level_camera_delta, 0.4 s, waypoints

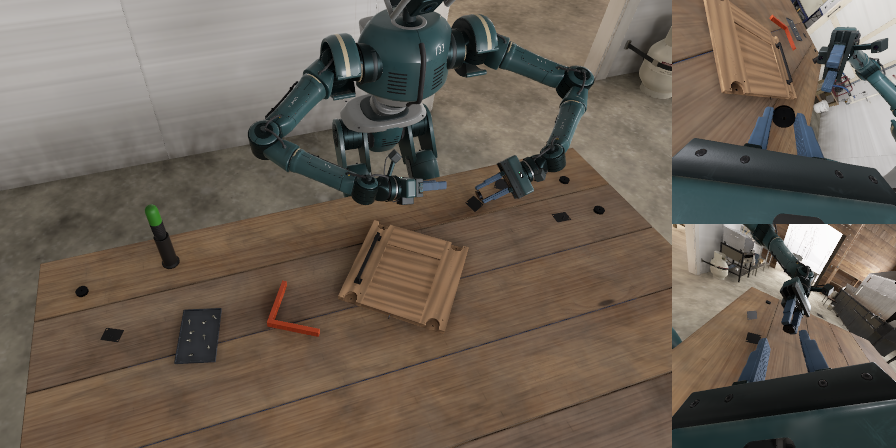R 271 905 985, 93 19 30, 35 -59 -72, 42. L 410 951 1002, -88 38 -27, -46 -60 66, 30. Base. Camera 1847, 0 73 68, 100 0 0

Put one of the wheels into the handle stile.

R522529498519503485500 L466490500513493531496 B500500500
